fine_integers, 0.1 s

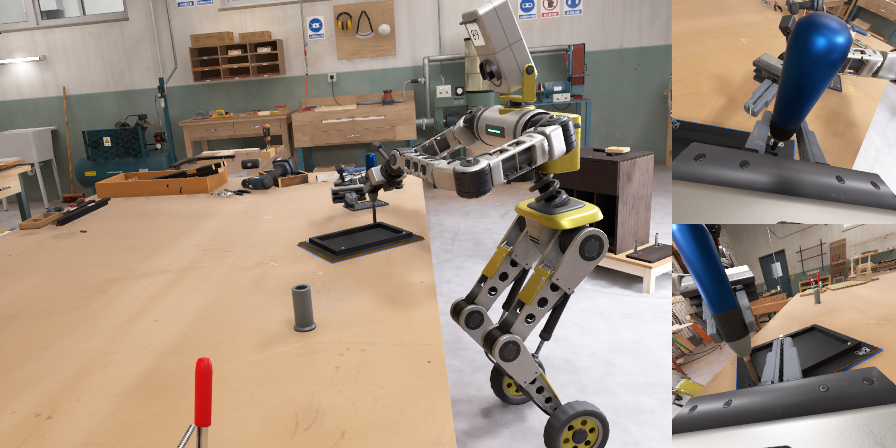R 517 -166 101, 9 100 0, 100 -9 0, 2. L 457 -139 138, 23 -82 -52, -96 -27 0, 34. Base. Camera 937 1622 521, -19 -95 -26, -97 22 -8
51667,-16642,10138,-12759,-11718,-12751,225,45680,-13906,13839,18469,-14069,10364,3438,0,0,0

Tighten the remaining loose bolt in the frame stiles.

51697,-16653,10115,-12759,-11713,-12749,461,45676,-13920,13339,18517,-14091,10280,2445,-4,-11,-2
